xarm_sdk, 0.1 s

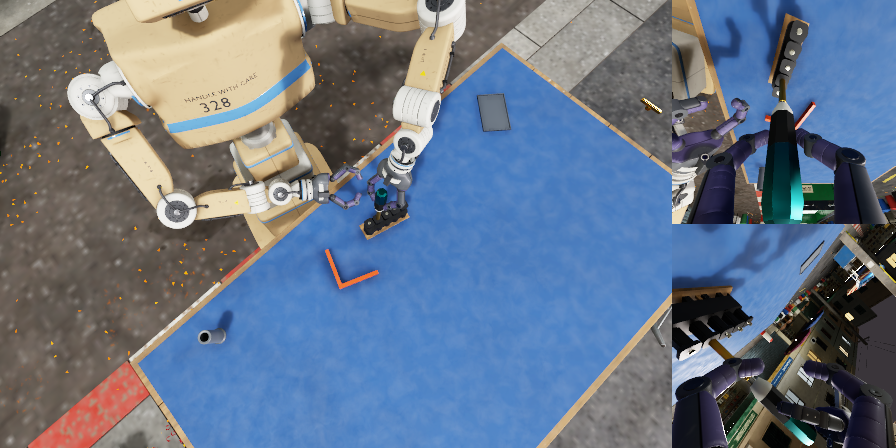R 385 195 180, 35 92 -18, -57 36 74, 40, tips 0 -29 130, 0 28 131. L 468 204 237, 15 -34 -93, 93 36 1, 22, tips 0 18 145, 0 -21 145. Base. Camera 715 -10 1136, -27 8 -96, 46 88 -5
right.set_servo_cartesian([385.2, 194.6, 180.4, 103.3, 40.1, 168.1])
right.set_gripper_position(268)
right.move_thumb(0.0, -28.6, 130.1)
right.move_index(0.0, 27.8, 130.5)
left.set_servo_cartesian([468.4, 204.4, 237.1, 179.2, 21.8, 111.1])
left.set_gripper_position(151)
left.move_thumb(0.0, 18.2, 144.7)
left.move_index(0.0, -20.8, 145.5)
base.move(0.0, 0.0, 0.0)

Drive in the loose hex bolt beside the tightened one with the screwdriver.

right.set_servo_cartesian([385.5, 195.0, 180.2, 103.4, 40.1, 168.1])
right.set_gripper_position(266)
right.move_index(0.0, 27.9, 130.4)
left.set_servo_cartesian([466.5, 205.7, 226.9, 179.6, 21.2, 111.3])
left.set_gripper_position(51)
left.move_thumb(0.0, -7.2, 132.2)
left.move_index(0.0, 16.2, 126.6)
